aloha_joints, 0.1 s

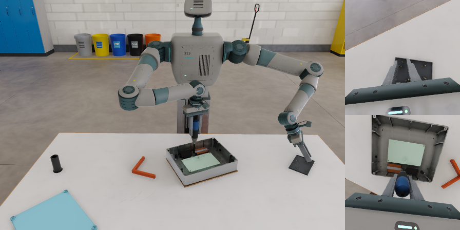R joints 73 18 -93 129 -108 94 87, 383 -15 160, 0 0 -100, 40 -92 0, 37. L joints 44 76 -85 114 29 -78 126, 442 606 39, 20 53 -82, 93 -36 0, 31. Torso joints 773. Base. Camera 1604 -110 896, -89 -2 -46, -2 100 -1
[0.776, 1.331, -1.476, 1.994, 0.511, -1.359, 2.198, 0.24, 1.278, 0.317, -1.619, 2.256, -1.881, 1.642, 1.525, 0.29, 0.773, 0.000, 0.000, 0.000]

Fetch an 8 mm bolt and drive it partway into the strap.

[0.775, 1.331, -1.476, 1.994, 0.510, -1.359, 2.198, 0.24, 1.270, 0.320, -1.627, 2.255, -1.896, 1.637, 1.523, 0.00, 0.773, 0.000, 0.000, 0.000]
